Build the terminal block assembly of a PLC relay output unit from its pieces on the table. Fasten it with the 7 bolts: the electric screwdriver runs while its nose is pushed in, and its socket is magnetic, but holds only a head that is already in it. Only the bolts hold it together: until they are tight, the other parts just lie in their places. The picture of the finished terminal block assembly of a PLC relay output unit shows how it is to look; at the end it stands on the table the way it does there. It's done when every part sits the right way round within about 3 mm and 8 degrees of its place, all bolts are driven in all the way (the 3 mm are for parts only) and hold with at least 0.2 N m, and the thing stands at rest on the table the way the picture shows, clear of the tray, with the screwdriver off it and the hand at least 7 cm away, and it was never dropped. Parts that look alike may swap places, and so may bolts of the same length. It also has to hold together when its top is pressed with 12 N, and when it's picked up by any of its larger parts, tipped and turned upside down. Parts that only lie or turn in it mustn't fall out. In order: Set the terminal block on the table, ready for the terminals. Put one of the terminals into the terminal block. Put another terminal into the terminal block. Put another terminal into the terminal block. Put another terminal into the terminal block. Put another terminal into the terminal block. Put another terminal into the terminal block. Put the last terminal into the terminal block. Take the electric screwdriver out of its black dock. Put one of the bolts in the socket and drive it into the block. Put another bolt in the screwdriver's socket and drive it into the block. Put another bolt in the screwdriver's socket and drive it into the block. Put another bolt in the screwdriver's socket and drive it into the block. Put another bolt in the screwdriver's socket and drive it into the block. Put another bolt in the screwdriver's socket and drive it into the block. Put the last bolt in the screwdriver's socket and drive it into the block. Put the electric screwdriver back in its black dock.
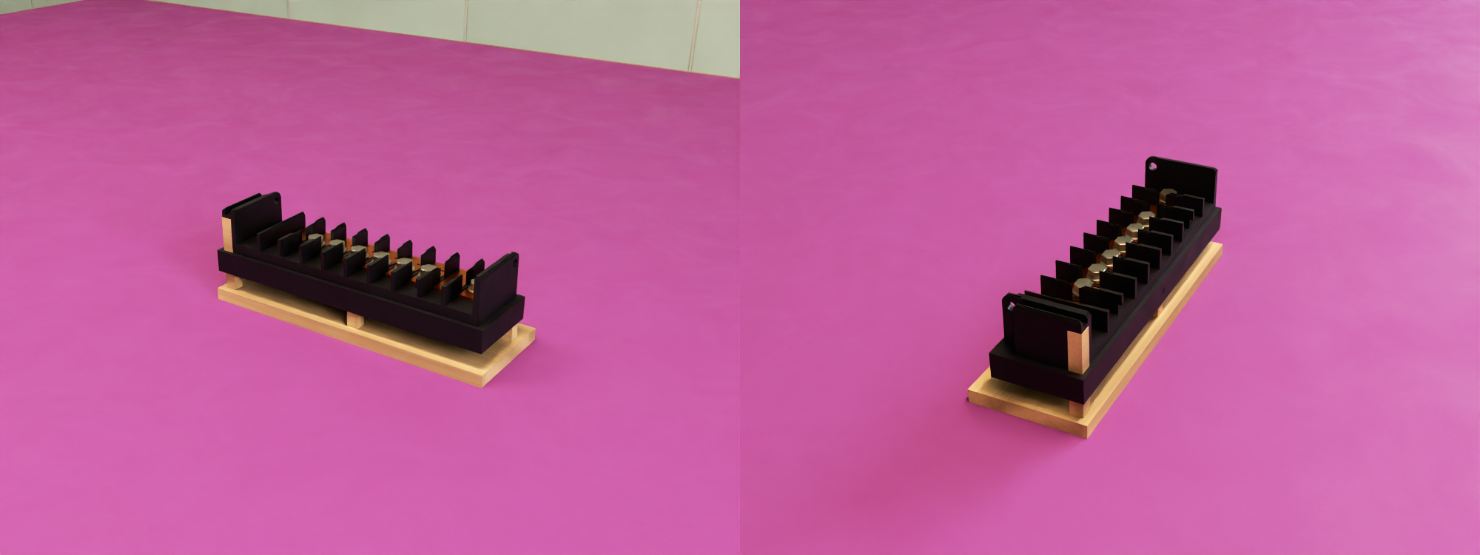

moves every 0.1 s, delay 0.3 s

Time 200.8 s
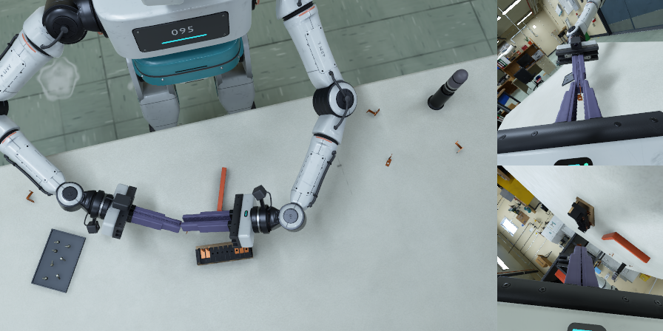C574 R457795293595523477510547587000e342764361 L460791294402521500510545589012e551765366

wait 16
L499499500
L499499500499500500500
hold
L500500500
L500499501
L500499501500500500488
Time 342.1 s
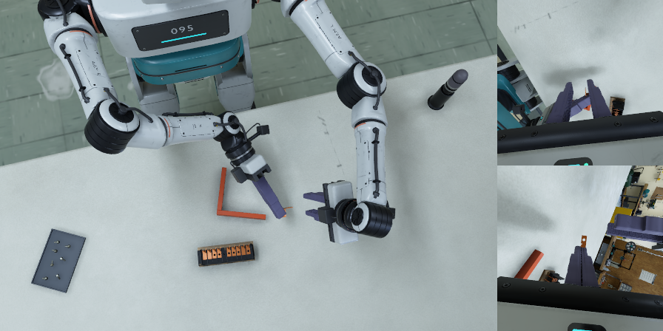C574 R520798302551547428529412463000e434716329 L542786312472591530522536410054e564734364

R481502489515522484500 L538491527503490491500e524479526
R479506490516523484500e482518492 L537492527503490491500
R479505489515524484500 L538491527503491491500e518487525
R480506490515524484500 L539492528504491491500e515485525
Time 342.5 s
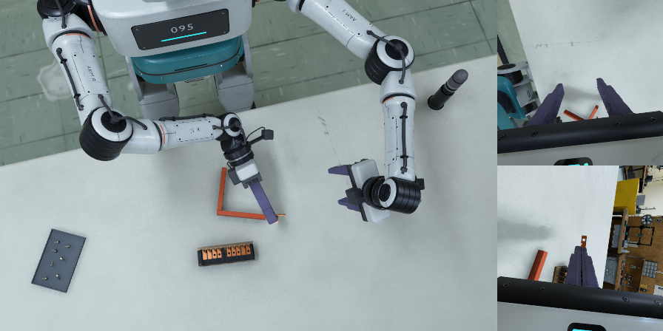C574 R512799297539553425495420440000e429721326 L560782323479593530541536416070e577726376

R480504491514524484500e483515495 L539491528503490491500
R479507493515524484500 L539493528503490491500e511489525
R479506493515524484500e483516494 L540491527503491491500e508485523
R480504493514525485500 L539488527503491491500e506486522
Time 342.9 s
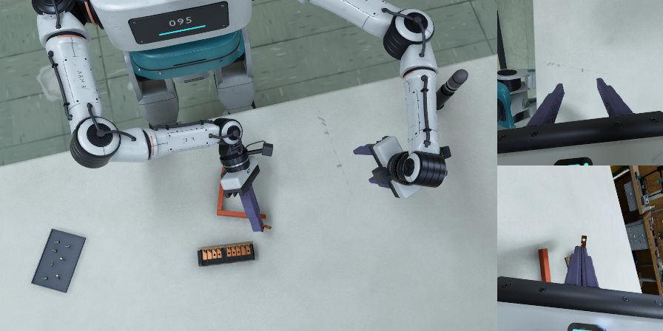C574 R505801294527562426458438433000e421728324 L575779334487594531556533424070e585721387

R479507495514525486500e486515495 L538491529503490491500e505492522
R480504494514525486500 L538489529502490491500
R481505496514525486500 L537490530503490490500
R481508498513524487500 L537492530503490490500
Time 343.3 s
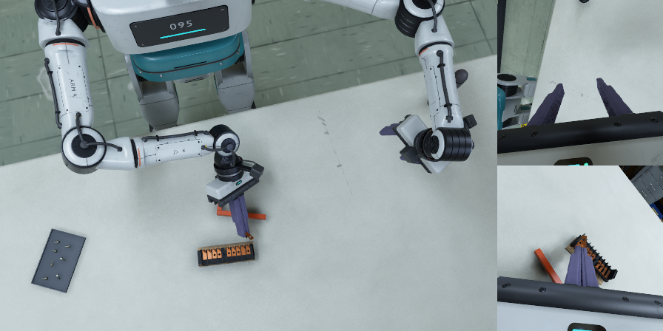C574 R496804291515573434423467446000e414735322 L592775346495594534571528435070e589716398

R483510498512522489500 L537493531503490490500e503497520
R488511499510518492500e492509499 L537492531503490490500e502493520
R492512499507513495500 L536491531502490489500
R495510498503507497500 L535491531502490489500e502494518
